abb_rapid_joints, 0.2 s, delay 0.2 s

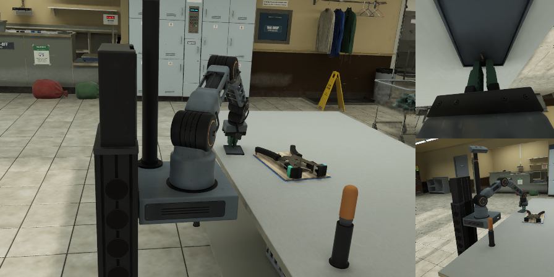R joints -61 55 74 15 39 136, 331 544 22, -2 28 -96, -100 -8 0, 10. Torso joints 430. Base. Camera -151 -1150 567, 20 93 -29, 98 -20 5
MoveAbsJ [-60.6,55.0,73.6,14.8,38.9,136.0], vmax, fine, tool0;
g_MoveTo 9.6;
Set_torso [430.0];
Set_base [0.0,0.0,0.0];

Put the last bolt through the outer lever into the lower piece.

MoveAbsJ [-60.6,55.4,73.5,14.7,38.5,136.4], vmax, fine, tool0;
g_MoveTo 12.7;
